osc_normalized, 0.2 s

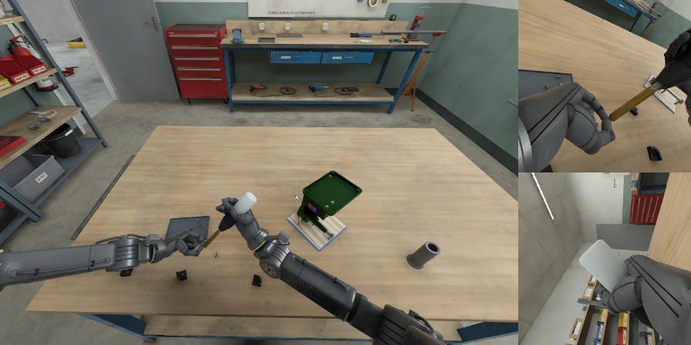R 456 92 245, -3 74 68, 98 14 -10, 0, tips 15 45 98, 18 47 105, 4 35 100, -11 43 104, -24 55 92. L 413 166 87, -18 -87 -46, -95 3 32, 0, tips 15 -33 90, 16 -45 91, 6 -38 54, -9 -36 48, -19 -35 44. Base. Camera 136 2 669, 72 0 -69, 0 -100 0

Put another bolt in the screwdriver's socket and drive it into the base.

[0.000, 0.000, 0.000, 0.000, 0.000, 0.000, 1.00, 0.000, 0.000, 0.000, 0.000, 0.000, 0.000, 0.000, 0.000, 0.000, -0.005, 0.007, 0.002, 0.000, 0.000, 0.000, -0.001, -0.006, 0.001, 0.000, 0.000, 0.000, 1.00, -0.002, 0.006, 0.000, 0.000, 0.000, 0.000, 0.000, 0.000, 0.000, 0.000, 0.000, 0.000, 0.000, 0.000, 0.000, 0.000, 0.000, 0.000]
